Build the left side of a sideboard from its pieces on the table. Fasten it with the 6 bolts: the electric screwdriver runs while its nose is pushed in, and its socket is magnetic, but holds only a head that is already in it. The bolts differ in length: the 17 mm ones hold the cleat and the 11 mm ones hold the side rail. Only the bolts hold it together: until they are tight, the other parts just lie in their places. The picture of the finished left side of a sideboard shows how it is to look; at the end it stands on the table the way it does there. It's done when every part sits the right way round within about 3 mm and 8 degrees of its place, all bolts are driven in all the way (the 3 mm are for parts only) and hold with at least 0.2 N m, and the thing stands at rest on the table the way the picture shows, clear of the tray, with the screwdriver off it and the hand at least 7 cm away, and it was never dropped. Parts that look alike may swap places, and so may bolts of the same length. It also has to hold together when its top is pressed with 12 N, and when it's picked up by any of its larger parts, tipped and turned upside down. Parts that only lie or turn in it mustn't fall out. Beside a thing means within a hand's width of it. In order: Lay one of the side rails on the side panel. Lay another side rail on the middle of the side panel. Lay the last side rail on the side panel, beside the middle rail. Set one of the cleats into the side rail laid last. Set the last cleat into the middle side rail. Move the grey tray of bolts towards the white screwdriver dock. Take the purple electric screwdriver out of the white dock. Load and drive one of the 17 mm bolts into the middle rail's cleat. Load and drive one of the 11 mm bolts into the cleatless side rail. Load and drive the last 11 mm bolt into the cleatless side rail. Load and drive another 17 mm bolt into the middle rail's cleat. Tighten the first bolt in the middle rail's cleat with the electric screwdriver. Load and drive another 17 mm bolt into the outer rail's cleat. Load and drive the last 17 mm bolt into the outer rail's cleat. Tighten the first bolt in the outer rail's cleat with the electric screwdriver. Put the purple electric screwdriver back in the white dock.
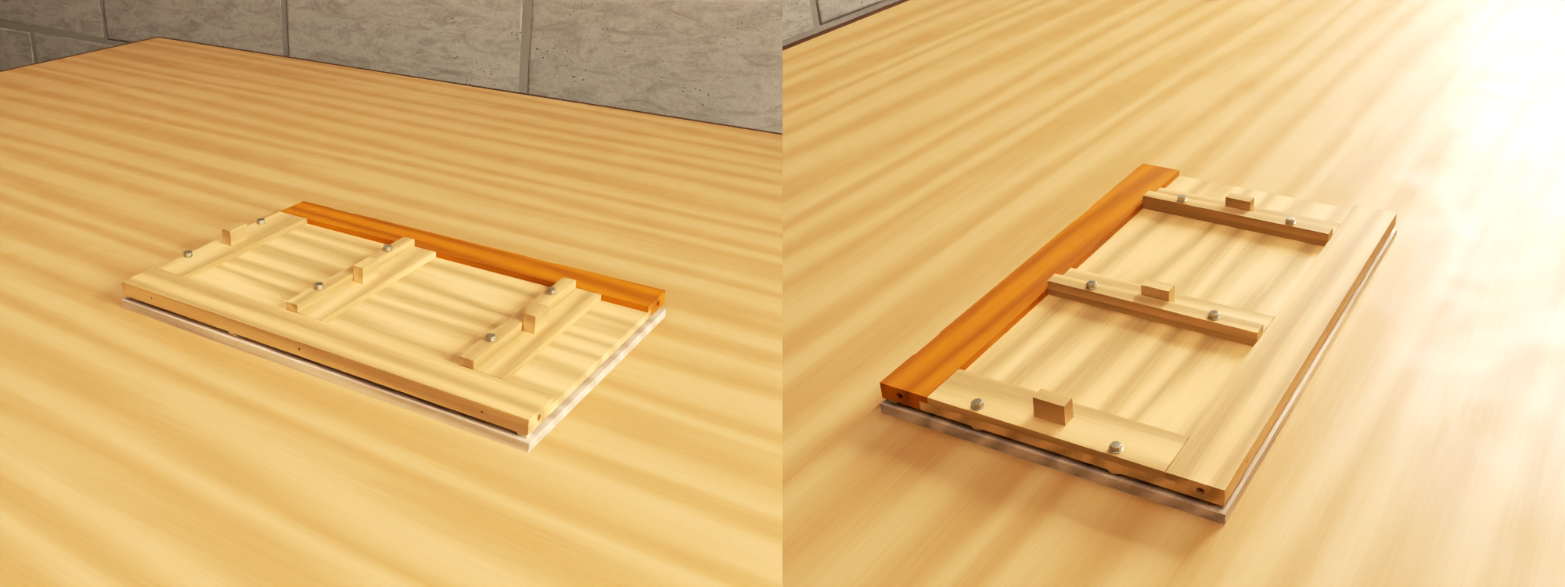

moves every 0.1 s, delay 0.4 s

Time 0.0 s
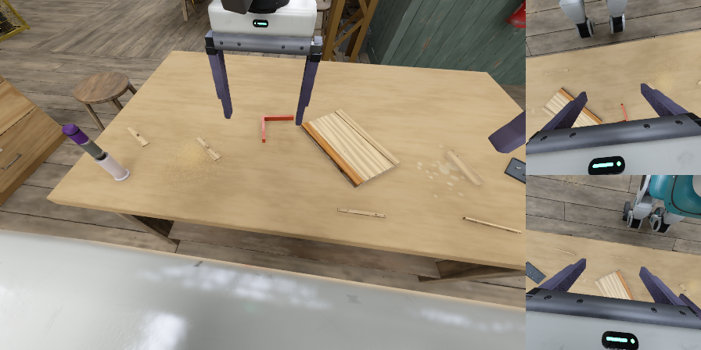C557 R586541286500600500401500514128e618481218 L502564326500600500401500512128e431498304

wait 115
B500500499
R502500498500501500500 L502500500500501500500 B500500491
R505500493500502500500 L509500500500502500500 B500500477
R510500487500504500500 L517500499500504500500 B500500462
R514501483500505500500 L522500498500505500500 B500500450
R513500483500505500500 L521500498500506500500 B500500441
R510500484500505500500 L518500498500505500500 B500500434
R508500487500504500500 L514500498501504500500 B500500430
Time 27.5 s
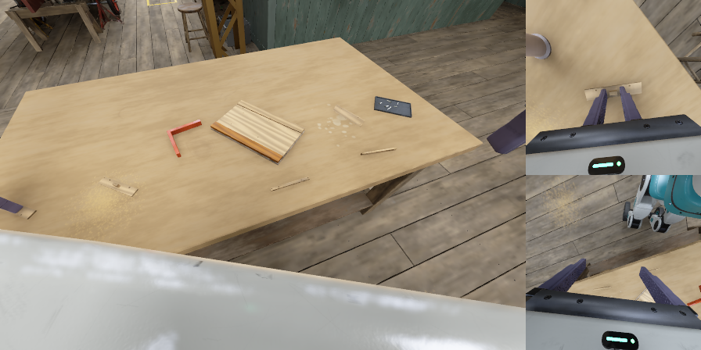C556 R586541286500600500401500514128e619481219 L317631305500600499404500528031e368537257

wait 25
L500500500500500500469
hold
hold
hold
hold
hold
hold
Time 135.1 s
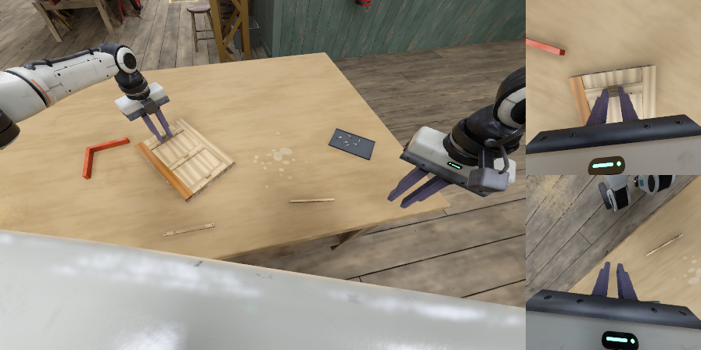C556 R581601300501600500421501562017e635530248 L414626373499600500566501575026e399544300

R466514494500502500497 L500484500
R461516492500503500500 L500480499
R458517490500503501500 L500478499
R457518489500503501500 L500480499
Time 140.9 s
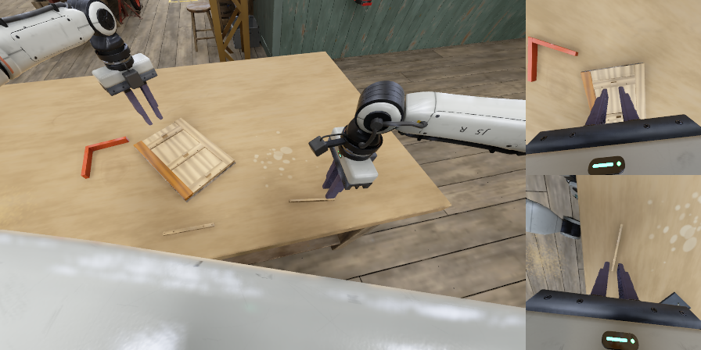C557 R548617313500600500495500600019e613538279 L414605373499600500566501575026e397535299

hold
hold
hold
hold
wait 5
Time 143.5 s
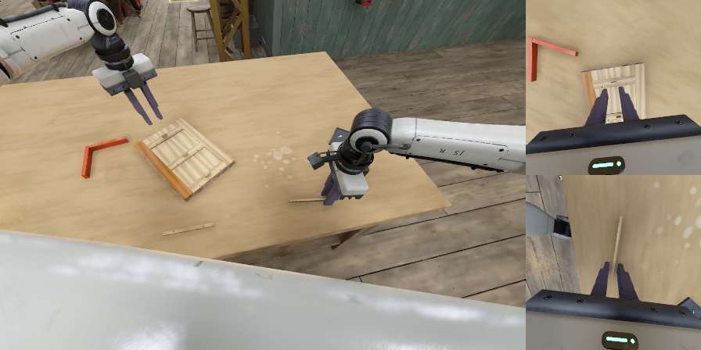C557 R550628313500600500496500600019e614543278 L414605373499600500566501575026e397535299

hold
hold
hold
hold
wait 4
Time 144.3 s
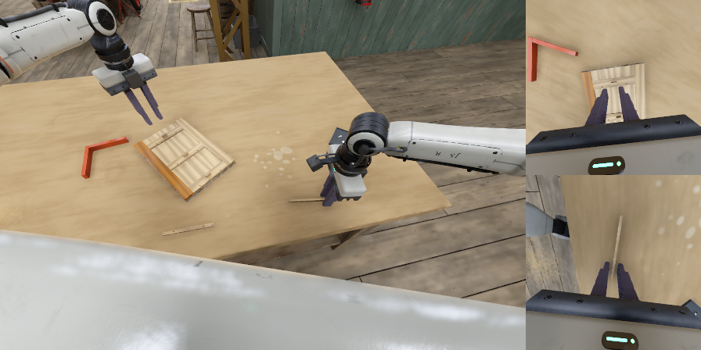C557 R550629313500600500496500600019e613544278 L414605373499600500566501575026e397535299

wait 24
R500500500500500500481
hold
hold
hold
hold
hold
hold
hold
R500499500 L501500499
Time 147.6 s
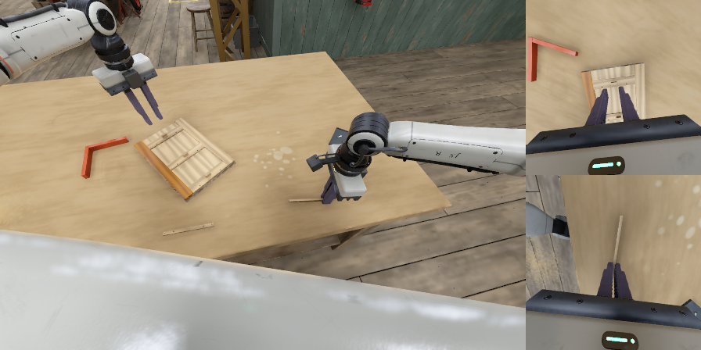C557 R550629313500600500496500600006e614544278 L414605373499600500566501575026e397535299

R500493500e500493501 L506498495500503499500
R500485500500499501500 L513496489499506498500
R495478502502494505500 L521495481499510495500
R488474505504488509500 L528495475499514493500
R477476508506483513500 L532493471499517492500
R467481512508479516500 L536492470498518492500
R460487513510479517500 L538491469499518491500
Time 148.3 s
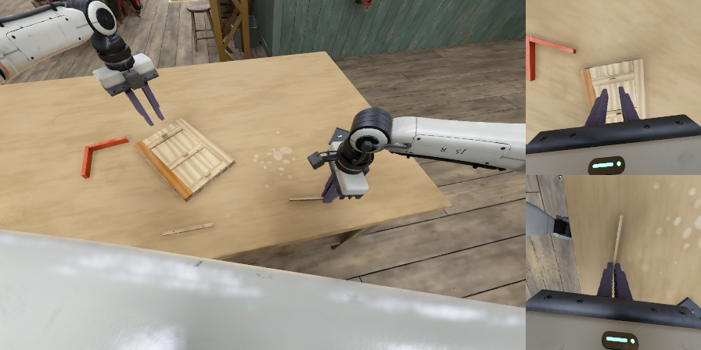C557 R549624314498600501494499600006e615541277 L418604370502600499571500570026e394534296

R457490513512480517500 L538491469500519491500e491498491
R457491514514480516500 L536492470500518490500
R459490515515481515500 L535492471500518490500
R460489515516482515500 L535492471501518490500
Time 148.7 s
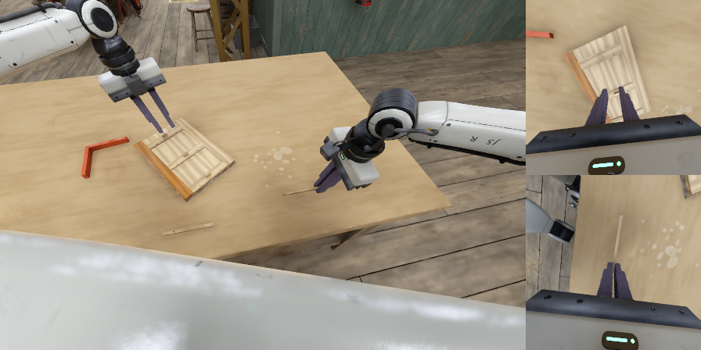C556 R538615318476597508468485594006e618541275 L433601357513599496586491550026e388535292

R460488516517483514500 L535490469502518490500
R459488516519484514500 L535490469503518490500
R459490515520484514500 L535491471503517490500e497500497
R462491514520486513500e490517504 L534492472503516490500
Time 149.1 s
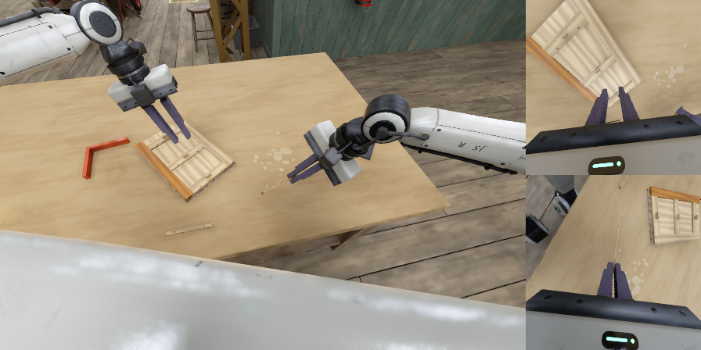C557 R519611324451586516449457574006e616547275 L450598344525597492595478524026e385536289

R464492513519488511500 L532494473504516490500
R469493511516491509500 L528500478504514490500
R476494510513494508500 L523507484503511492500
R483495508510496506500 L515511491502507495500
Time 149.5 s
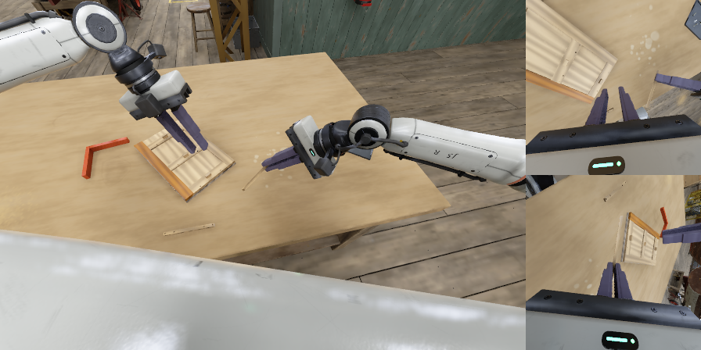C557 R500606331430567522446429544006e612555277 L466593330536593489593463496026e384536287

R488497504506497503500 L508511497501504498500
R494499502503499501500 L503507499
hold
hold
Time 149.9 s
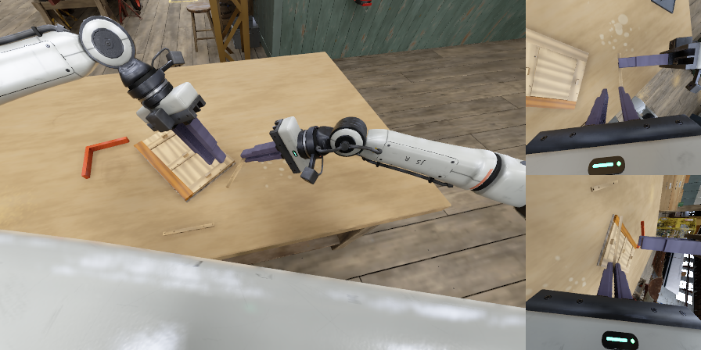C557 R488603335418551526452414519006e606561279 L477594321545588486585453476026e384539287

hold
hold
hold
hold
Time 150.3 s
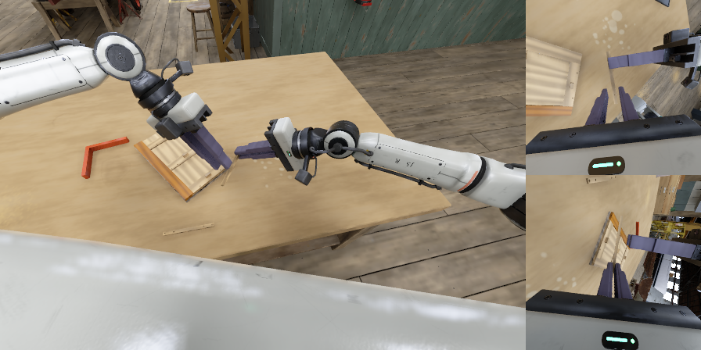C556 R485602336417549527454413515006e605562279 L478597321545588486584452474026e385540288

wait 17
L501501499
L503505498500500499500
L504508497
L505508497
L505507498
L504506499
L503504500
